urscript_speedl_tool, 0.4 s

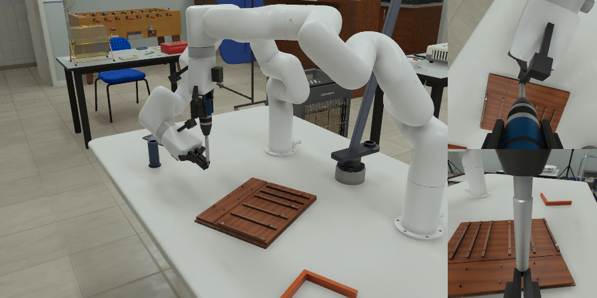R -83 552 1223, 69 38 -61, -66 0 -75, 2. L -65 371 1208, 1 100 0, 37 0 93, 37. Camera 688, -1 39 92, 100 3 0

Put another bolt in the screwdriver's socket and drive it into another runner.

speedl(in_tool([0.000, 0.000, 0.000, 0.00, 0.00, 0.00]), a=5) # right
rq_move(255) # right
speedl(in_tool([0.000, 0.001, 0.000, 0.00, 0.00, 0.59]), a=5) # left
rq_move(176) # left
